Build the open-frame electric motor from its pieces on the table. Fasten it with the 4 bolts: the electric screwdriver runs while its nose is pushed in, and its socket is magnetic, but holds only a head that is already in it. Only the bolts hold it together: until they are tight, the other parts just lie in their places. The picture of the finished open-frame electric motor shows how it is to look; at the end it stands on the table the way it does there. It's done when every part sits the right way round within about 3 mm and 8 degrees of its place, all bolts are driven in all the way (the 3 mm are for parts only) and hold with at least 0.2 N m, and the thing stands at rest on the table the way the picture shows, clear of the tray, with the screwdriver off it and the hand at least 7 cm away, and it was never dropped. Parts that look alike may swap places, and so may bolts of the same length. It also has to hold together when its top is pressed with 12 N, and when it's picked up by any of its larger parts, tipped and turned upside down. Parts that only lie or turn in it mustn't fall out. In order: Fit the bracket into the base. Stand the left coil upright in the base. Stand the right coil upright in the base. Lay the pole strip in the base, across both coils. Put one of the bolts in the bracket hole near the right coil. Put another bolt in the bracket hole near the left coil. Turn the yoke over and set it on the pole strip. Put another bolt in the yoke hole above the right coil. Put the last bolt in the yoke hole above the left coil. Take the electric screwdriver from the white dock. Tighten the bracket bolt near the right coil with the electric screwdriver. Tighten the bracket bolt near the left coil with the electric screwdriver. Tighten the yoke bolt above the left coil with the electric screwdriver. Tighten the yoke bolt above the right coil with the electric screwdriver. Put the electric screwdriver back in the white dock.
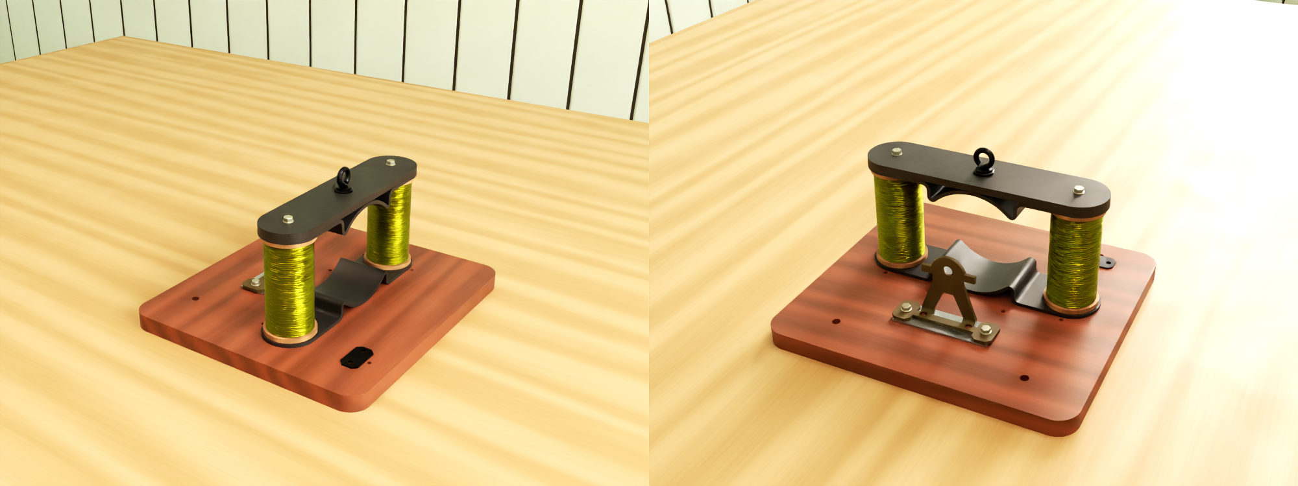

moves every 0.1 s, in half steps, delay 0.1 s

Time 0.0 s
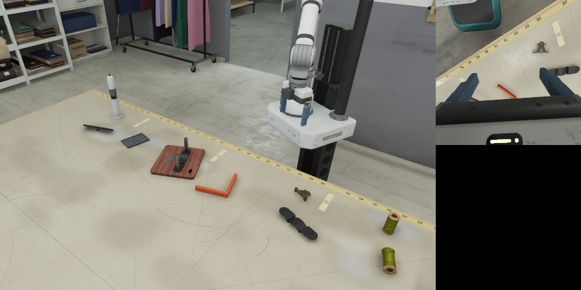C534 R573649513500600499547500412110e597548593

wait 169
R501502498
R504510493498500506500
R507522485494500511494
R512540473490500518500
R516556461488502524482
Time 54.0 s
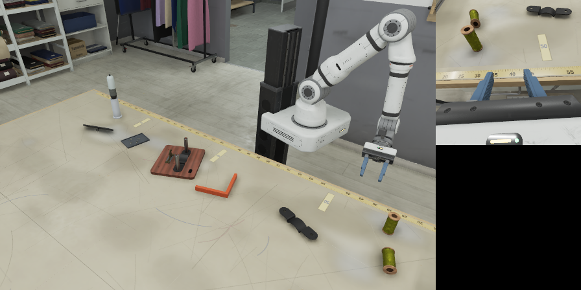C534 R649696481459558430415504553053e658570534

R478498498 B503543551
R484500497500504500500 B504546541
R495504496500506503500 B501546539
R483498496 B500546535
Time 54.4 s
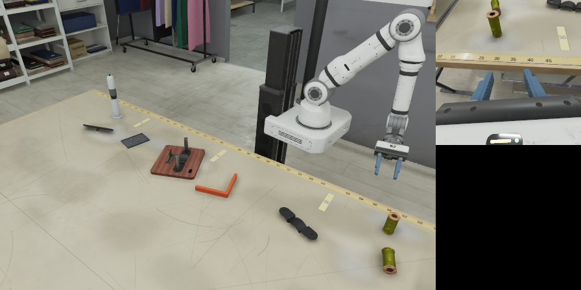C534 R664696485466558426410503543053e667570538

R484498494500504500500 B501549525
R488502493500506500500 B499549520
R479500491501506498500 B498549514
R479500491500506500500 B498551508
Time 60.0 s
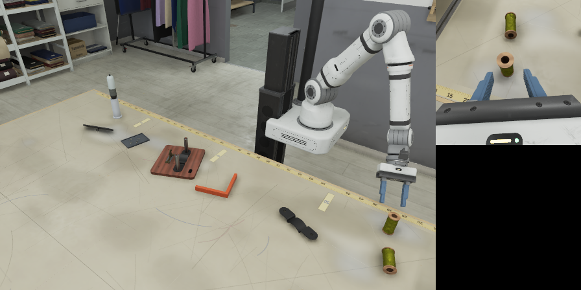C534 R649693444480571433404500529053e643568520

hold
hold
R502500501
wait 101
R500500500501500498500
R498496499508502494500
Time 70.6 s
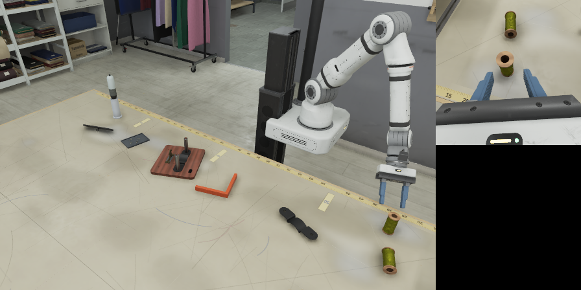C534 R649694444480571432404500529053e644568519

R496492499515506489500
R494490498518510484500
R495492496520512482500
R495492496522512482500
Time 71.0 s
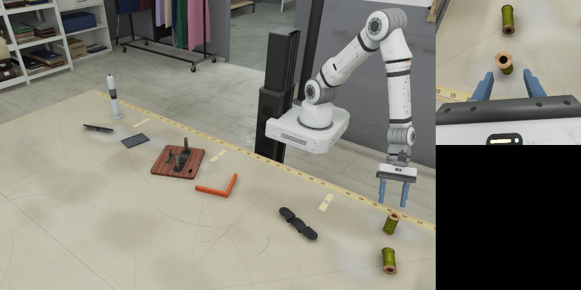C534 R648693444483579441406505534053e640566521

R495490496522510482500
R494492495521510481500
R494494492520510482500
R494494492521510484500
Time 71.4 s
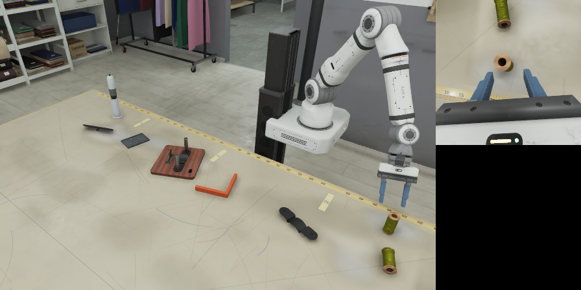C534 R647691442490589455410512543053e636565522

R494494495521510484500
R494494495520510482500
R490496490525512479500
R489496485533516473500
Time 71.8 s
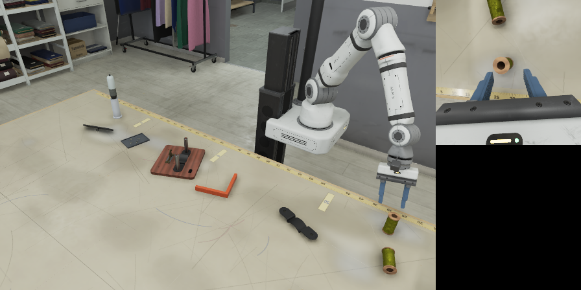C534 R646689440498595469415515551053e632565520

R488496483539518465500
R487496479545522462500
R485498474548524457500
R486502473551524457500
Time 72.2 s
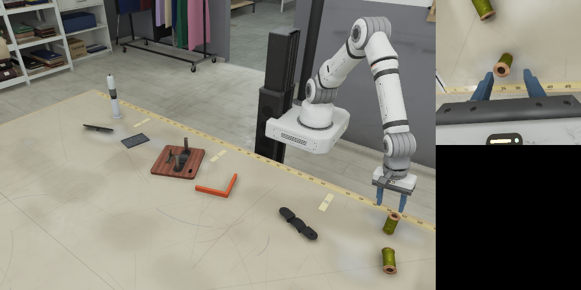C534 R642688436519598497428516568053e625571511

R486506476551524457500
R490510481550524458500
R491516485546524460500
R495520491537520468500
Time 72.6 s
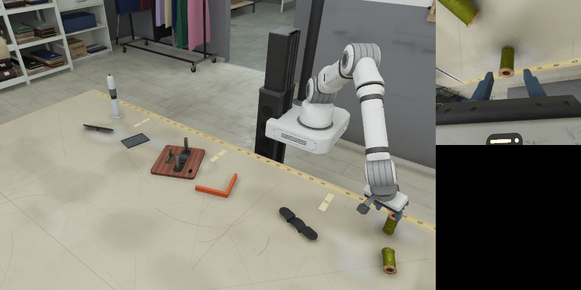C534 R640690431549584524445508583053e615587495

R497524495526514478500
R500520497515508489500
R500516500507502495500
hold
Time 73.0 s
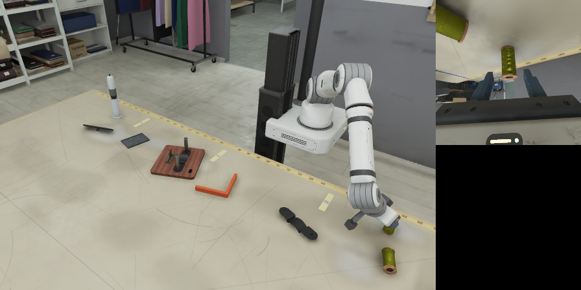C534 R639694430562571532454500589053e609599487

hold
hold
R502500501
hold
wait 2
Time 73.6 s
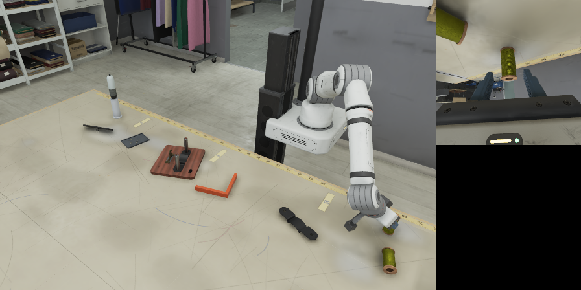C534 R639695430562571533453500588053e609600487

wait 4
R502502501
R507508504
R515516507
R521522509
R524524512
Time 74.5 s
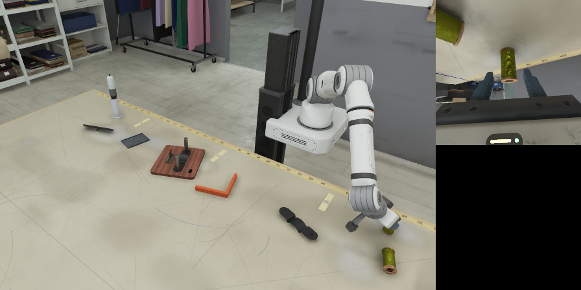C534 R641697431562571533453500588053e610601487

R525524513
R527526514
R528524513
R525522513
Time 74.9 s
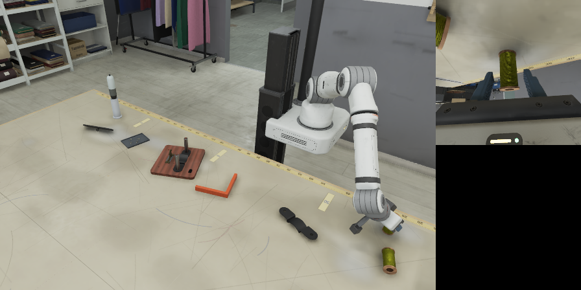C534 R647703434562571533453500588053e613602486

R520516511
R512512507
hold
hold
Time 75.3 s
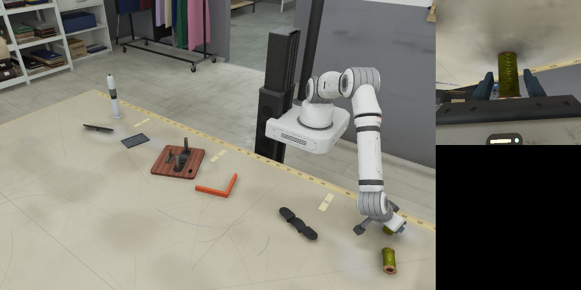C534 R651706436562571533453500588053e615602486

R500498500500500500460
R500500500500500500460
R500500500500500500460
R500500500500500500460
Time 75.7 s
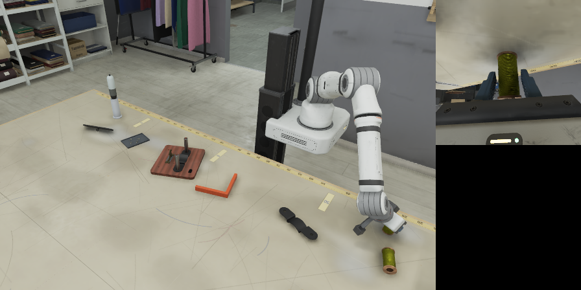C534 R651706436562571533453500588039e615602485

R500498500500500500465
hold
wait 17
R498494499499500502500
R498488499498500506500
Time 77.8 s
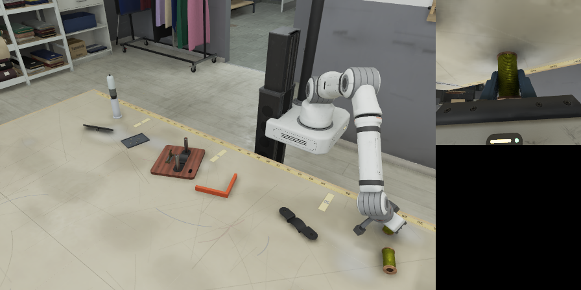C534 R651706436562571533453500588033e615602485

R498482499492500516500
R498480499484500529500
R496482499476500545500
R494488501471500557500
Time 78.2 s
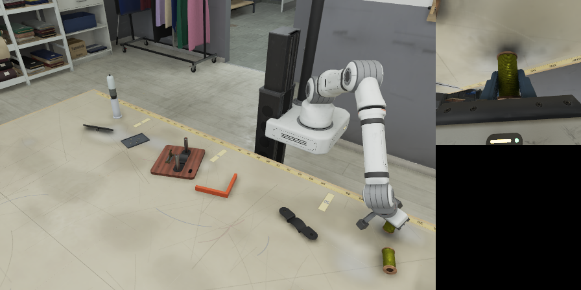C534 R650703435554579528453500588033e618596489

R494494501469500563500
R496498499469500563500
R496502499466500563500
R496506499466500563500
